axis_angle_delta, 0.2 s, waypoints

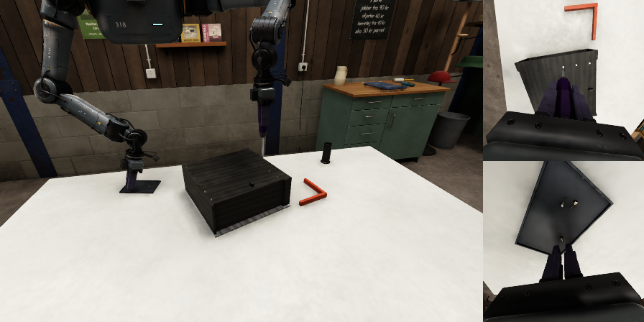R 256 -155 32, 12 -32 -94, 92 40 -2, 11. L 439 379 313, 0 0 -100, 99 -10 0, 27. Base. Camera 1208 74 581, -85 24 -46, 28 96 -2

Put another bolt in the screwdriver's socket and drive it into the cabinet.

right position: 0.0 0.0 -0.3; rotation: -0.02 0.03 -1.00 0.6
left position: 0.0 0.0 0.1; gripper: 0.0
